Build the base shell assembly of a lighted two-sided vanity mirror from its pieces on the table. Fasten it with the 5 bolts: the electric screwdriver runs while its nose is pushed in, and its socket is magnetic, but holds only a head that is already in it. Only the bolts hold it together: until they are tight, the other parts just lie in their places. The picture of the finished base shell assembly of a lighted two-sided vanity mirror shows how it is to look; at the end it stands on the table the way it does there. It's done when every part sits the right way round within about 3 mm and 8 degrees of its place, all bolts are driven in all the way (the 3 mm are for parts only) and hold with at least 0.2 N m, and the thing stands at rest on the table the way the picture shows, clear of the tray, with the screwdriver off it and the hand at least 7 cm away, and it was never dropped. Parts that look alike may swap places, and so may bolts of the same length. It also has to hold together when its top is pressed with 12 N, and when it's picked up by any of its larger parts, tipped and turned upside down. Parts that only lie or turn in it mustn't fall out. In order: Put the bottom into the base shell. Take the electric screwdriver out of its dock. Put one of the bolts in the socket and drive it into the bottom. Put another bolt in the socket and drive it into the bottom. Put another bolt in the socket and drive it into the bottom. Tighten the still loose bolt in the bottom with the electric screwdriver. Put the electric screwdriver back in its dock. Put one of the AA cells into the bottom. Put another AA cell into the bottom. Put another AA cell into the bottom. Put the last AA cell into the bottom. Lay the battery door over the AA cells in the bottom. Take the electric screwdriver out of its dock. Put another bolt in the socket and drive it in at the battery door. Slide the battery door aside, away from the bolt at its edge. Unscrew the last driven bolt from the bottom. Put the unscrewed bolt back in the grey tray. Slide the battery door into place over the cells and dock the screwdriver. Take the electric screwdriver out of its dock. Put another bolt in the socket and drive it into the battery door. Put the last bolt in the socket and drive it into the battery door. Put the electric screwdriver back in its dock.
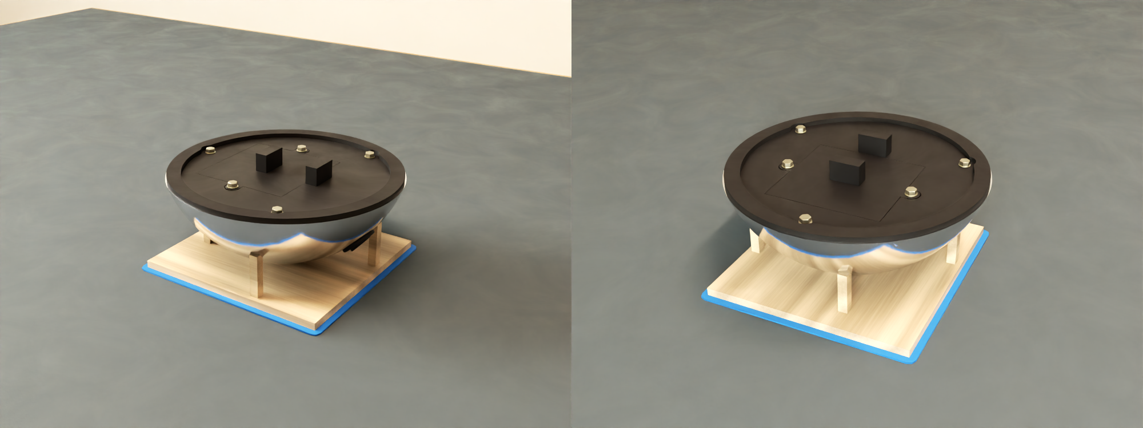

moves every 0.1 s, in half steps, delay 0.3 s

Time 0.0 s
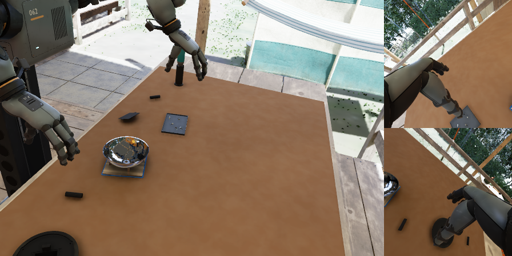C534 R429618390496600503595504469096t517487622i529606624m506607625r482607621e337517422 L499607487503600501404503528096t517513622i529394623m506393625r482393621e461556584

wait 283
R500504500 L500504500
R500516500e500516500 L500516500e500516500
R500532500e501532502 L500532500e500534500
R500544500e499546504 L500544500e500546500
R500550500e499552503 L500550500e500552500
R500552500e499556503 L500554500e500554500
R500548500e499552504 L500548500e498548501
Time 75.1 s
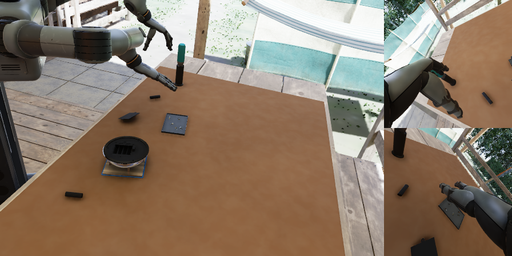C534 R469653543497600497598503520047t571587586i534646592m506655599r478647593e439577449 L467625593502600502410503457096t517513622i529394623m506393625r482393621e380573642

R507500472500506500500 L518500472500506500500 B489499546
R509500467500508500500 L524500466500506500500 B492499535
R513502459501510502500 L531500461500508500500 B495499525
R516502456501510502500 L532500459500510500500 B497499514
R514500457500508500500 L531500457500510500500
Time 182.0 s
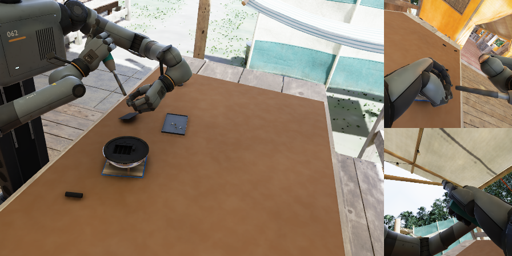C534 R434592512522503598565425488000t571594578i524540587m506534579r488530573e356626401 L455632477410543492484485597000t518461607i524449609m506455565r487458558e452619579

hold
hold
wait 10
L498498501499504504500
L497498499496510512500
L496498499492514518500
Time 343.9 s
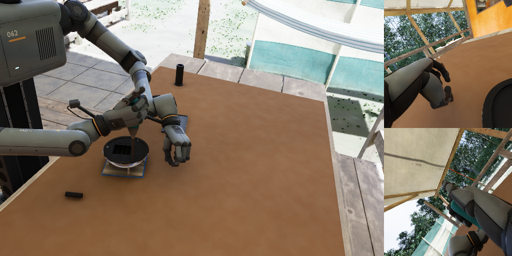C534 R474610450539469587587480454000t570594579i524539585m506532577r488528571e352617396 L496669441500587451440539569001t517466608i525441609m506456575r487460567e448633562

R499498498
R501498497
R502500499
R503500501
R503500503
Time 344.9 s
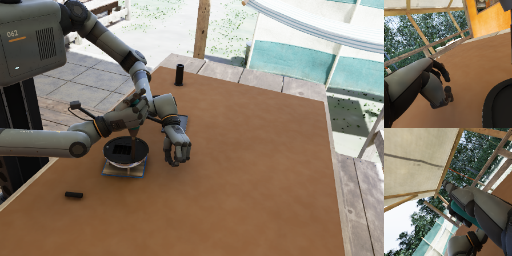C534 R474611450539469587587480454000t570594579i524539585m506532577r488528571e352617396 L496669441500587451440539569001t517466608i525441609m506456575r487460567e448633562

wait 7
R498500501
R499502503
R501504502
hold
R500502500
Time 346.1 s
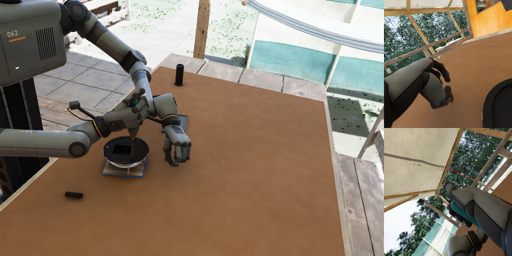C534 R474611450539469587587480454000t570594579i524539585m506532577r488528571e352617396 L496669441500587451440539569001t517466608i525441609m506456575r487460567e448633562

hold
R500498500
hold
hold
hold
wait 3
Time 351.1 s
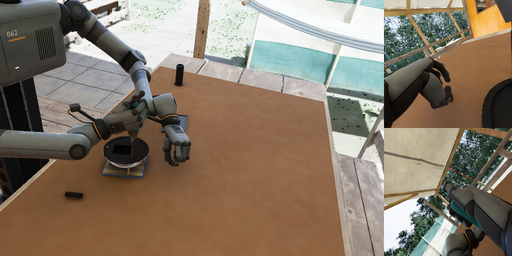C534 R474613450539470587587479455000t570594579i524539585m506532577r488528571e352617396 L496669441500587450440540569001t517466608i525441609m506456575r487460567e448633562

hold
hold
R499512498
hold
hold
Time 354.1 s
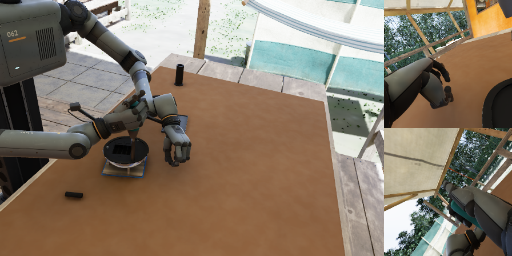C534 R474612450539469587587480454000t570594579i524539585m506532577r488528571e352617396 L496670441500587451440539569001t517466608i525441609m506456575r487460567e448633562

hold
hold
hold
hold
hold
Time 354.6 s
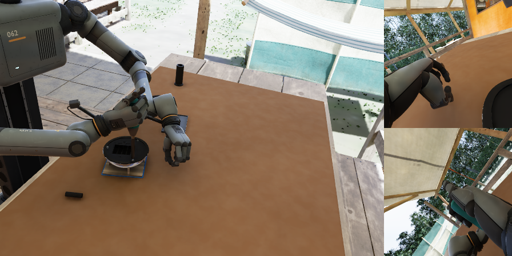C534 R474610450539469587587480454000t570594579i524539585m506532577r488527571e352617395 L496669441500587451440539569001t517466608i525441609m506456575r487460567e448633562

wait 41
R501496502
R499486503 L500498500499504496500
R499476503496500499500 L499498498495508491500
R499472503 L495494493493512486500
R499472503 L494490489492514484500
R487478511498500501500 L492480484491518480500
R471486519 L489474481488522479500
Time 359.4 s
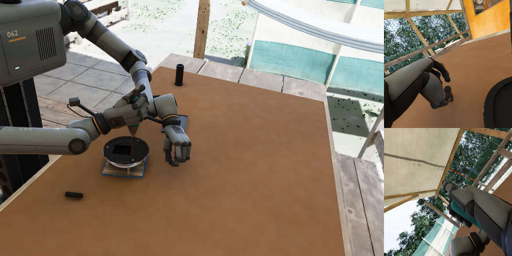C534 R474608450539469587587480454000t570594579i524539585m506532577r488527571e352616395 L496669440501586449443542570001t517466608i525441609m506456575r487460567e448632562

R454496527498498501500 L482468479487524477500
R444500533 L477466478489524474500
R441504536500498500500 L470466481489524476500
R441508536 L461464486489524476500
R448510533500496500500 L449466495490524478500
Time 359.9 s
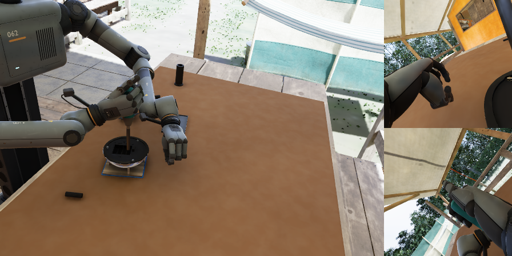C534 R468603454538471588587479455000t570594579i524539585m506532577r488527571e347615394 L494664436507580441466558574001t517466608i525441609m506456575r487460567e452627562

R455508529 L439468503493524479500
R467510520 L434474511496520482500
R478512514 L433484520499516490500
R488508508499498498500 L440492523501510496500
L449498524502508499500
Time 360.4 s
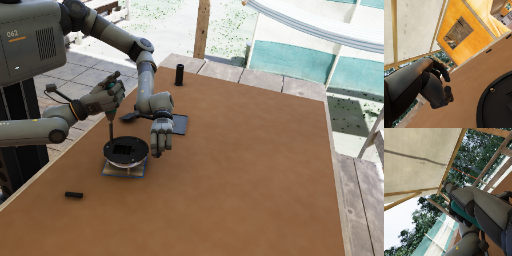C534 R453606462537470588588480456000t570594579i524539585m506532577r488527571e336619395 L483656433510573432497568573001t517466608i525441609m506456575r487460567e456619565

L463504522503504501500
L474504516503502503500
L484502510503502501500
hold
hold
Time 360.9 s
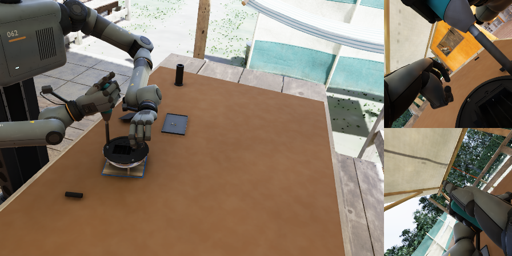C534 R450608464536469588588479457000t570594579i524539585m506532577r488527571e334620395 L468654439508573432507568573001t517466608i525441609m506456575r487460567e453621573

hold
hold
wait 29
R498502501
R498508501
R497510499
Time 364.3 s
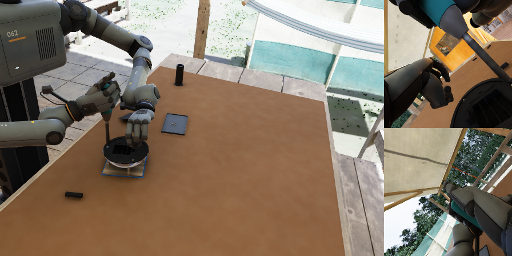C534 R450608464536469588588479457000t570594579i524539585m506532577r488527571e335620395 L466654440507573432507567574001t517466608i525441609m506456575r487460567e453621575

R497508499
hold
hold
hold
hold
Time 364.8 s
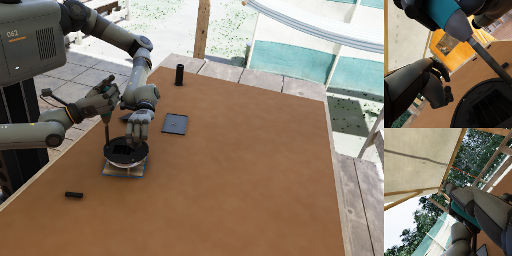C534 R450610464536469588588479457000t570594579i524539585m506532577r488527571e334620395 L466654440507573432507567574001t517466608i525441609m506456575r487460567e453621575

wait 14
R498500501
hold
R498500501
hold
hold
hold
hold
hold
hold
hold
R500500500
hold
R500502500
hold
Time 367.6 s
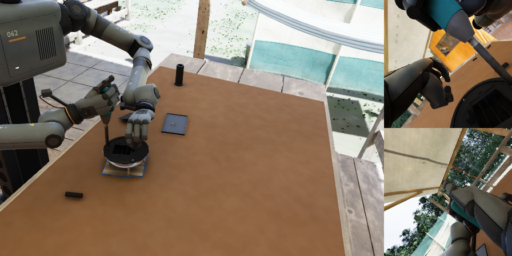C534 R450610464536469588588479457000t570594579i524539585m506532577r488527571e334620395 L466654440507573432507567574001t517466608i525441609m506456575r487460567e453621575

R500502500
R498504501
R498506501
R500498500
hold
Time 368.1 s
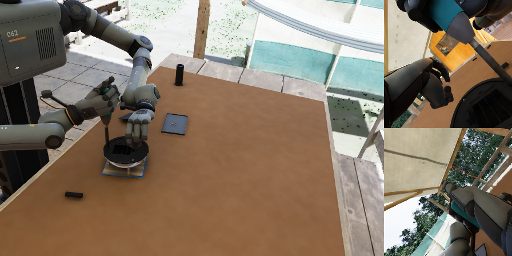C534 R450611463536469588588479457000t570594579i524539585m506532577r488527571e334620395 L466654440507573432507567574001t517466608i525441609m506456575r487460567e453621575

hold
hold
hold
hold
hold
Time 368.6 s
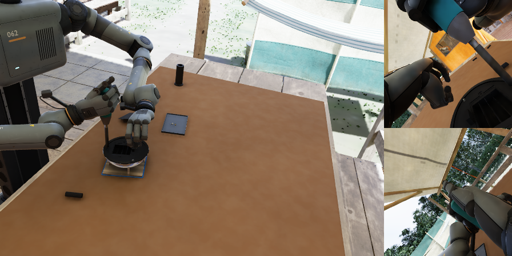C534 R450611463536470588588479457000t570594579i524539585m506532577r488527571e334620395 L466654440507573432507567574001t517466608i525441609m506456575r487460567e453621575

hold
hold
R499502503
R498508501
R500512500
R502512499
R502510499501500502500
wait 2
R501510497
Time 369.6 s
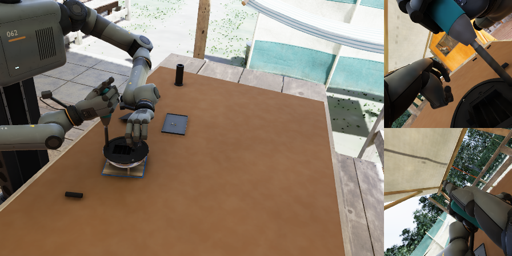C534 R450612464536470588588479457000t570594579i524539585m506532577r488527571e334620395 L466654440507573432507567574001t517466608i525441609m506456575r487460567e453621575

hold
R499508498
hold
R499510498
hold
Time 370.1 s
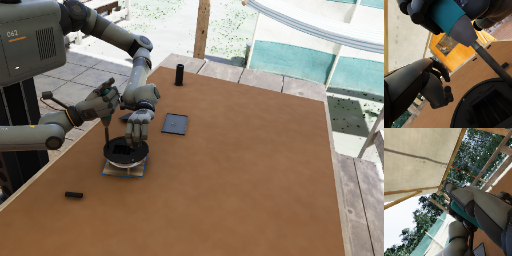C534 R450612464536470588588479457000t570594579i524539585m506532577r488527571e334621395 L466654440507573432507567574001t517466608i525441609m506456575r487460567e453621575

hold
R499510498
hold
R501510497
hold
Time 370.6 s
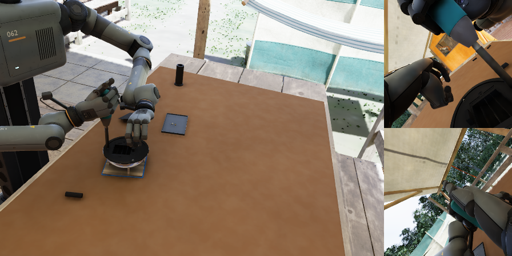C534 R450613464536470588588479457000t570594579i524539585m506532577r488527571e334621395 L466654440507573432507567574001t517466608i525441609m506456575r487460567e453621575

R501510497
hold
hold
R501510497
hold
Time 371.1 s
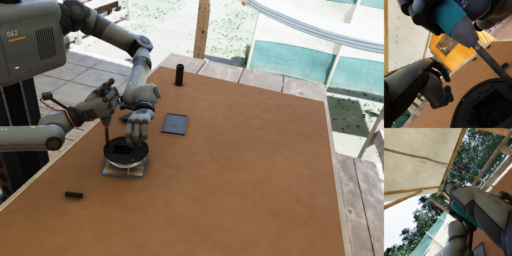C534 R450613464536470588588479457000t570594579i524539585m506532577r488527571e334621395 L466654440507573432507567574001t517466608i525441609m506456575r487460567e453621575

R499510498
hold
R501510497
hold
R501510497
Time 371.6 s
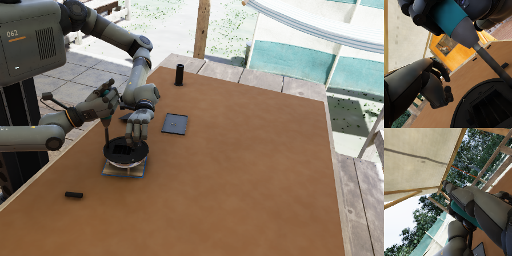C534 R450613464536470589588479457000t570594579i524539585m506532577r488527571e334621395 L466654440507573432507567574001t517466608i525441609m506456575r487460567e453621575

hold
hold
R501510496
hold
R501510497
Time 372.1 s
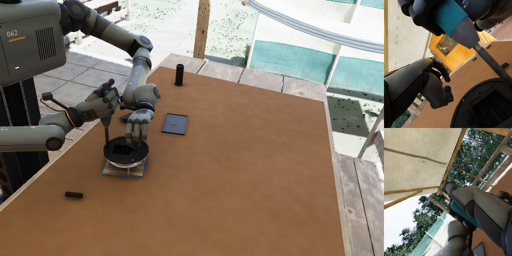C534 R450613464536470589588479457000t570594579i524539585m506532577r488527571e334621396 L466654440507573432507567574001t517466608i525441609m506456575r487460567e453621575

hold
R501512497
hold
R501510496
R501510496
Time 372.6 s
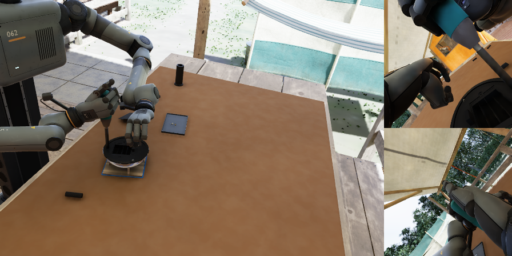C534 R450613464536470589588479457000t570594579i524539585m506532577r488527571e334621396 L466654440507573432507567574001t517466608i525441609m506456575r487460567e453621575

hold
Rr500501494
hold
hold
hold
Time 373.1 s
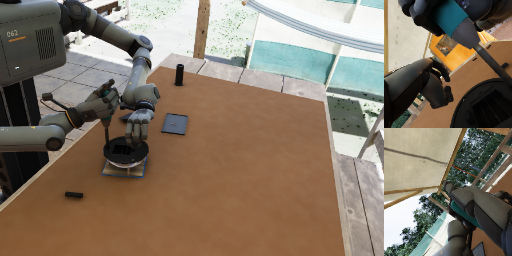C534 R450614464535470589588479458000t570594579i524539585m506531577r488527571e335621395 L466654440507573432507567574001t517466608i525441609m506456575r487460567e453621575

hold
hold
hold
R501512497
hold
R501510497
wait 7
Re491522512
hold
hold
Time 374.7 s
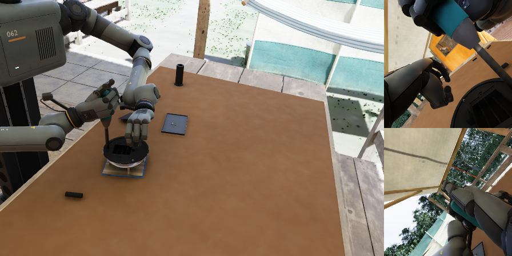C534 R450614464536471589588479457000t570594579i524539585m506531577r488527571e335621395 L466654440507573432507567574001t517466608i525441609m506456575r487460567e453621575

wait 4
R501508496
R501502496
R499498498
R499496498
R499492498
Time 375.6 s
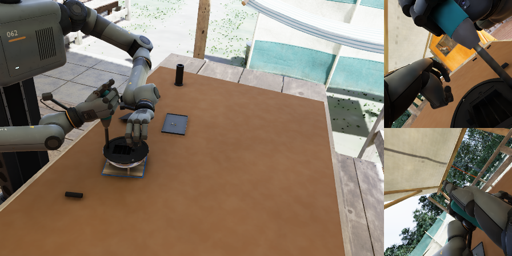C534 R450613464536470589588479457000t570594579i524539585m506531577r488527571e333623396 L466654440507573432507567574001t517466608i525441609m506456575r487460567e453621575

R500490500
R500484500
R498480501
R498488501
hold
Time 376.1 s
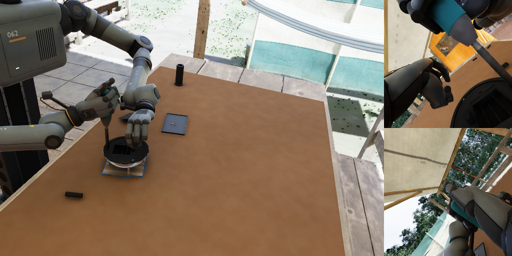C534 R450612463536469588588479457000t570594579i524539585m506531577r488527571e333623396 L466654440507573433507567574001t517466608i525441609m506456575r487460567e453621575

R500498500
hold
hold
R499498503
hold
hold
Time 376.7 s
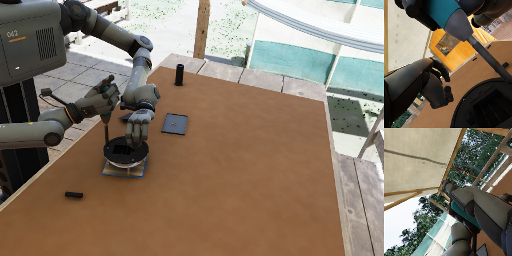C534 R450609463536469588588479457000t570594579i524539585m506531577r488527571e333622396 L466654440507573432507567574001t517466608i525441609m506456575r487460567e453621575

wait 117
R498490501
R499480503
R499474503496500499500
R499472503
R499480503
hold
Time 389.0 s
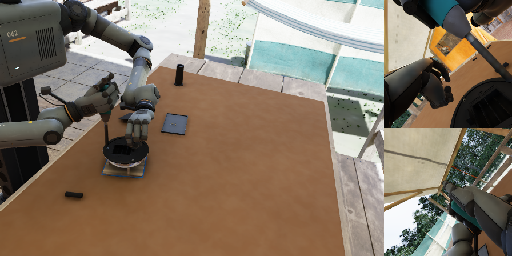C534 R450608464536469588588479457000t570594579i524539585m506531577r488527571e333622396 L466654440507573432507567574001t517466608i525441609m506456575r487460567e453621575

hold
hold
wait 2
R500492500
R500476500
R500462500
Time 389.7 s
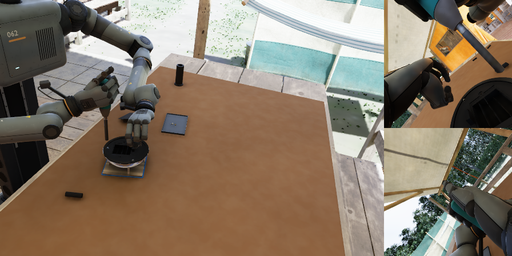C534 R450604464536470588588479457000t570594579i524539585m506531577r488527571e333621395 L466654440507573432507567574001t517466608i525441609m506456575r487460567e453621575

R500458500
R500464500
R499480503
hold
hold
